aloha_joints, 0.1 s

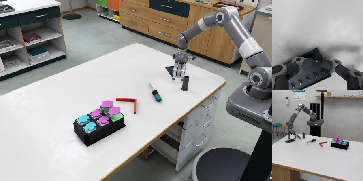R joints 19 50 2 83 -12 61 -155, 648 -166 9, -6 11 -99, -46 88 12, 11, tips 0 -18 158, 30 125 157, 0 16 160, -30 123 158. Torso joints 680. Base. Camera -129 1197 915, 55 -61 -57, -74 -67 1
[0.332, 0.874, 0.028, 1.454, -0.206, 1.059, -2.705, 0.07, 0.000, -0.018, 0.158, 0.030, 0.125, 0.157, 0.000, 0.016, 0.160, -0.030, 0.123, 0.158, 0.680, 0.000, 0.000, 0.000]

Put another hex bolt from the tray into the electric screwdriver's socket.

[0.333, 0.876, 0.029, 1.453, -0.205, 1.059, -2.707, 0.03, 0.000, -0.013, 0.158, 0.030, 0.124, 0.156, 0.000, 0.011, 0.160, -0.030, 0.124, 0.157, 0.680, 0.000, 0.000, 0.000]
